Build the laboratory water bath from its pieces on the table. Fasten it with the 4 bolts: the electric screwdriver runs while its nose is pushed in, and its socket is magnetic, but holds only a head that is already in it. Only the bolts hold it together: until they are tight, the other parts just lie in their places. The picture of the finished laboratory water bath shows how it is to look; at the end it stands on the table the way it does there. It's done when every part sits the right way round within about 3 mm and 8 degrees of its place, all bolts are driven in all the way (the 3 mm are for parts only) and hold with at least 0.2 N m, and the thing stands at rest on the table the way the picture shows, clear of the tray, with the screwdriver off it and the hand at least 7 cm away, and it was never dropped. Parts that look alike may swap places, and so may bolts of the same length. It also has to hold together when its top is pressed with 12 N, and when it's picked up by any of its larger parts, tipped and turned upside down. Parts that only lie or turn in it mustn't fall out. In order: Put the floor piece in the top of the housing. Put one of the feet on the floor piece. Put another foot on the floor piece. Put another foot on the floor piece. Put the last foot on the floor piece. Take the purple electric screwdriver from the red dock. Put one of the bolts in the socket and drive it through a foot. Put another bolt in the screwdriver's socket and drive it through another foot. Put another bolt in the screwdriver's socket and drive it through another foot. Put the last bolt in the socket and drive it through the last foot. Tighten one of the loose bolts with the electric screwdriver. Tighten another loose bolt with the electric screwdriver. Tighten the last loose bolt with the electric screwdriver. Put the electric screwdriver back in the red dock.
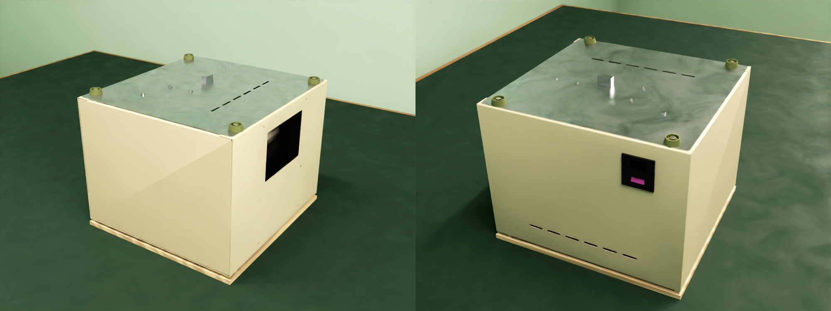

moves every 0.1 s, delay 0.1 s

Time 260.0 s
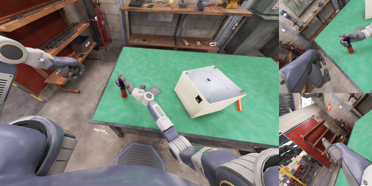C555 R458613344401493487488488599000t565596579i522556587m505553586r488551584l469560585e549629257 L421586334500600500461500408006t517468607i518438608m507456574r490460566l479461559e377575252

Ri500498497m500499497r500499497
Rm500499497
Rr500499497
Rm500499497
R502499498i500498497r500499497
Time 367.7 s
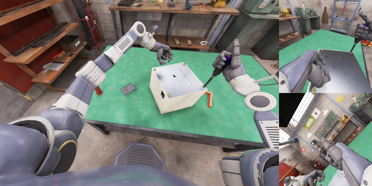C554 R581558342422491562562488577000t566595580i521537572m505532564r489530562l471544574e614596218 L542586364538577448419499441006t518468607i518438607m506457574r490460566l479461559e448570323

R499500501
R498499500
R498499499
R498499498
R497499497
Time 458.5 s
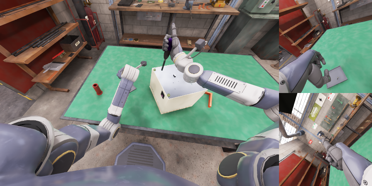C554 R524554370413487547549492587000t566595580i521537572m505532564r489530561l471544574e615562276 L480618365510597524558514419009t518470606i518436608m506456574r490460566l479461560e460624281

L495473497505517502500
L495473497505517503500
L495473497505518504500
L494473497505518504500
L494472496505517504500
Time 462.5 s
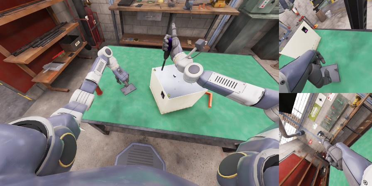C554 R524554370413487548549492587000t566595580i521537572m505532564r489530561l471544574e616562276 L470633361499600501419499559014t518473606i518432608m506456574r490460566l479461560e430598309

L499523499497516502500
L499520499497514502500
L500515499498511502500
L500510499499507501500
L500505499499504501500
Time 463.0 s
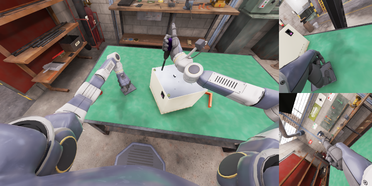C554 R524554370413487548549492587000t566595580i521537572m505532564r489530561l471544574e615562276 L469645360494600495439501579014t518473606i518432608m506456574r490460566l479461559e438592314

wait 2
Rm500502495
hold
Rr500501497
Ri500500497
hold
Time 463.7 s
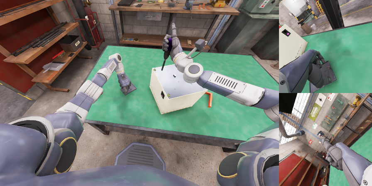C554 R524554370413487547549492587000t566595580i521537572m505531563r489530561l471543574e615562276 L469647360493600494442501581014t518473606i518432608m506456574r490460566l479461559e440591315

Rr500501497
Ri500500496
hold
hold
Rr500501497
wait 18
L501499498500498500500
L504498497500494500500
L507498496500490500500
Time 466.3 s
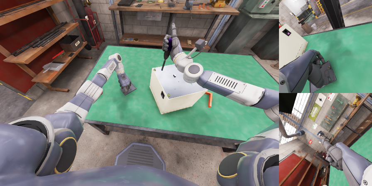C554 R524554370413487547549492587000t566595580i521537571m505531563r489529561l471543574e615562276 L470647360493600494440501580014t518473606i518432608m506456574r490460566l479461559e440591315

L511497496501487500500
L513496496501485500500e492510493
L513496496500483499500
L511497497500482499500
L510497497500482500500
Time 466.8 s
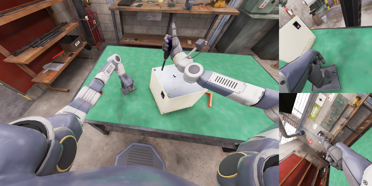C554 R524554370413487547549492587000t566595580i521537571m505531563r489529561l471543574e615562276 L476645359495600493420501560014t518473606i518432608m506456574r490460566l479461559e436597311

L509497497500482500500
L508497497500482500500
L506497497500483500500
L505498497500483500500
L503498498501482500500
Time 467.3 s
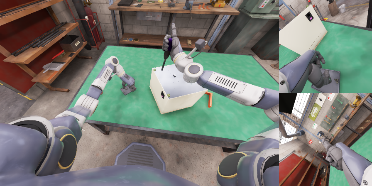C554 R524554370413487547549492587000t566595580i521537571m505531563r489529561l471543574e615562276 L481644358497600491405500530014t518473606i518432608m506456574r490460566l479461559e433605304

L502498498501482500500
L501499498500483499500
L499500498500483499500
L498500498500482500500
L496500498500482500500
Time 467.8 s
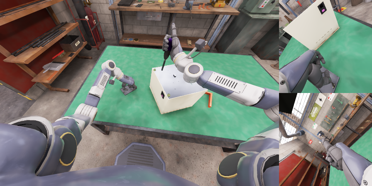C554 R524554370413487547549492587000t566595580i521537571m505531563r489529561l471543574e615562276 L481644357501600491400501497014t518473606i518432608m506456574r490460566l479461559e431613296

L494500499500483500500
L493501500500483500500
L492502499500482500500e497509485
L490502499500482500500
L488502500501483501500
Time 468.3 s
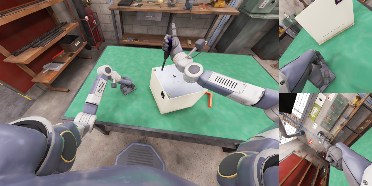C554 R524554370413487547549492587000t566595580i521537571m505531563r489529561l471543574e615562276 L478645358504600491407500463014t518473606i518432608m506456574r490460566l479461559e430619287

L487502500501483501500
L486503500500482500500
L486503500500483500500
L486503500500485500500
L488502500500488500500
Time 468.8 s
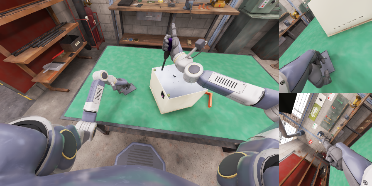C554 R524554370413487547549492587000t566595580i521537571m505531563r489529561l471543574e615562276 L471646358506600493424500435014t518473606i518432608m506456574r490460566l479461559e431624278

L491501500500491500500
L494500500500493500500
L497500499
L499499499
hold
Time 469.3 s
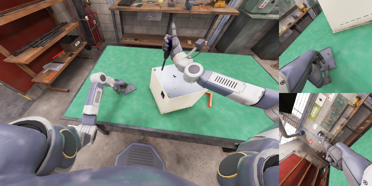C554 R524554370413487547549492587000t566595580i521537571m505531563r489529561l471543574e616562276 L467647359507600494433500426014t518473606i518432608m506456574r490460566l479461559e432625274

hold
L500500499
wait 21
L500501499
L501503500
L501504501
L501504501
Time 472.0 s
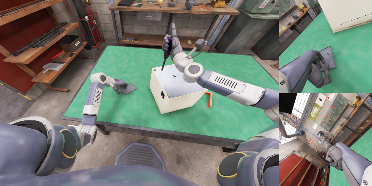C554 R524554370413487547549492587000t566595580i521537571m505531563r489529561l471543574e616562276 L467648359507600494433500426014t518473606i518432608m506456574r490460566l479461559e432625274

L501504500
L500504500
L500504500
L501504500
L501504500
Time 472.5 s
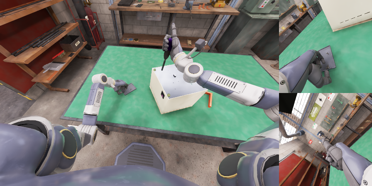C554 R524554370413487547549492587000t566595580i521537571m505531563r489529561l471543574e615562276 L468650360507600494433500426014t518473606i518432608m506456574r490460566l479461559e432626274

L500504499
L499504499
L499505499
L500505499
L500504499
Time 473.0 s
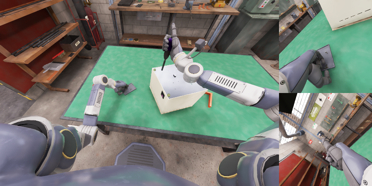C554 R524554370413487547549492587000t566595580i521537571m505531563r489529561l471543574e615562276 L468653360507600494433500426014t518473606i518432608m506456574r490460566l479461559e433626273

L500503498
L500499499500500500500i499500501
hold
hold
hold
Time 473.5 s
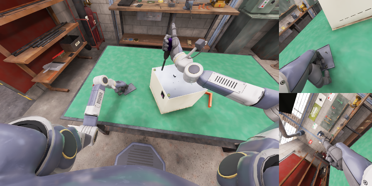C554 R524554370413487547549492587000t566595580i521537571m505531563r489529561l471543574e615562276 L468653360507600494433500426013t518473606i517433607m506456574r490460566l479461560e433626273

hold
Li499499501
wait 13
Li500498500
hold
hold
L499500498t500495500i500504500
L499500498500500501500
L500501499
Li501504500
L500500499i501504501
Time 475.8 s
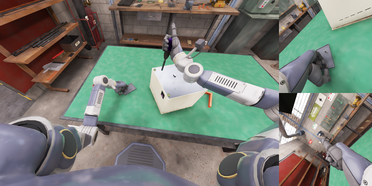C554 R524554370413487547549492587000t566595580i521537571m505531563r489529561l471543574e615562276 L468654360506600494433500426007t518468606i518436607m506456574r490460566l479461559e433626273

hold
Lt500502500i500499500
Lt500498499i500502499m500500499r500500499l500500499
Lt500495498i500505498m500500497r500500497l500500497
Ll501500497
L500500499t500497499i500502500m500500497r500500497
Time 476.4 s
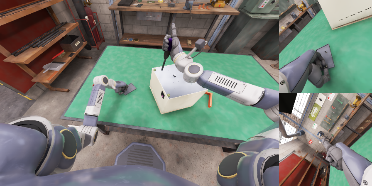C554 R524554370413487547549492587000t566595580i521537571m505531563r489529561l471543574e615562276 L468654360506600494433500426003t518467605i519442606m506456572r490460564l479461558e433626273

Lt500496499i500501500m500500497r500500497l501500498
L500497500t500496499i500502500m500500497l500500498
L500498500t500495499m500500497r500500497l500500498
L501503500t501495498i501503499m500500497r500500497l500500498
L501504500t501494498m500500497l500499498
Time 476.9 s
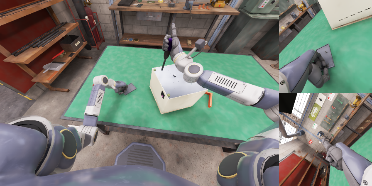C554 R524554370413487547549492587000t566595580i521537571m505531563r489529561l471543574e616562276 L468653360506600494433500426000t517465606i519444606m507456567r490460560l479461554e433626273

L500498499m500500497r500499498l500499498
L500498499i500502500r500499498
Lt501495498i500503499m500499498l500499499
Lr500499499l500499499
Lm500499499r500499499l500499499
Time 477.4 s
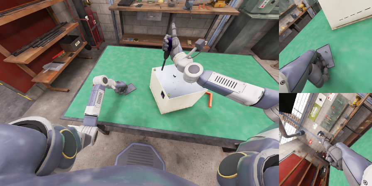C554 R524554370413487547549492587000t566595580i521537571m505531563r489529561l471543574e616562276 L468653360506600494433500426000t517465606i519444607m507456563r490459557l479459552e433626273

Ll500499499
Lr499499499
Lr499499499
hold
hold
Lr500499500
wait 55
Le536505501
hold
L502501497
